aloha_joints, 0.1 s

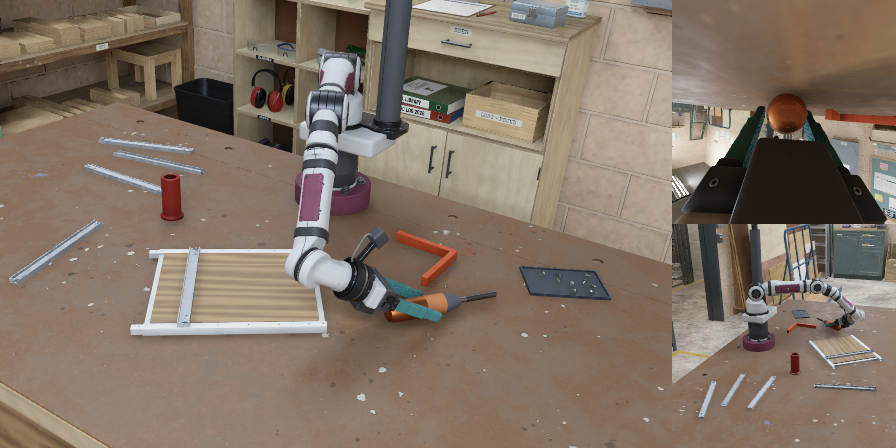R joints -27 82 52 19 107 7, 296 369 21, -71 53 -47, -60 -80 0, 54. Camera 1260 739 690, -77 -44 -46, -52 85 6
[-0.473, 1.424, 0.903, 0.331, 1.859, 0.127, 0.68]

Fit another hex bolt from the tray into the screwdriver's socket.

[-0.478, 1.366, 0.955, 0.327, 1.859, 0.135, 0.68]
